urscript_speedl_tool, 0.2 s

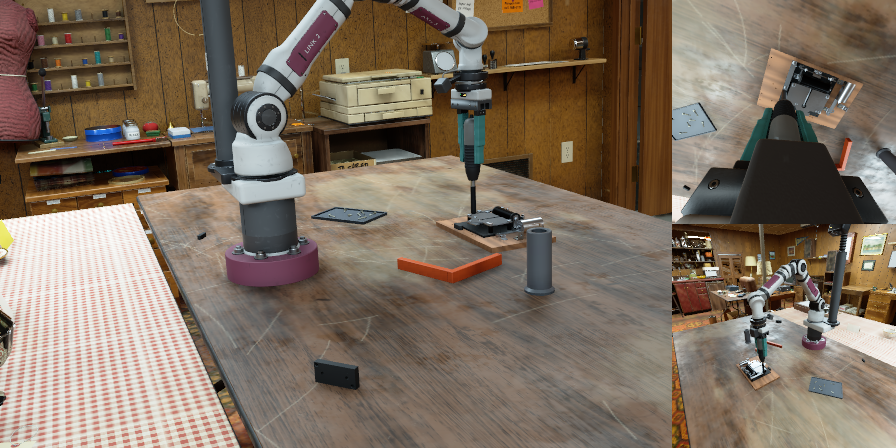R 259 298 1646, -2 100 -1, 54 0 -84, 33. Camera 450, -2 25 97, 100 7 0

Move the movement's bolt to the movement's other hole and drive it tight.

speedl(in_tool([-0.002, -0.005, 0.012, 0.00, 0.00, 0.00]), a=5)
rq_move(182)
